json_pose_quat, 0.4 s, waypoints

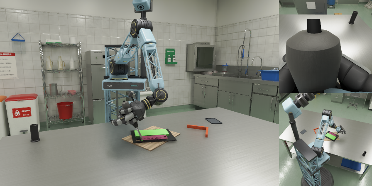R 762 112 135, 41 -82 -40, -90 -43 -3, 0, tips 0 0 168, 30 -38 65, 0 -18 99, -30 -37 65. Base. Camera 1651 323 444, -98 -9 -17, -9 100 0
{"arm": {"position": [0.762, 0.112, 0.135], "rotation": [0.282, 0.704, -0.452, 0.470], "gripper": 0.000, "thumb": [0.000, 0.000, 0.168], "index": [0.030, -0.038, 0.065], "middle": [0.000, -0.018, 0.099], "ring": [-0.030, -0.037, 0.065]}, "base": [0.000, 0.000, 0.000]}

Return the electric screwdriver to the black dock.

{"arm": {"position": [0.765, 0.106, 0.148], "rotation": [0.279, 0.707, -0.455, 0.464], "thumb": [0.000, 0.017, 0.160], "index": [0.030, 0.009, 0.025], "middle": [0.000, 0.008, 0.023], "ring": [-0.030, 0.014, 0.022]}, "base": [0.000, 0.000, -0.001]}
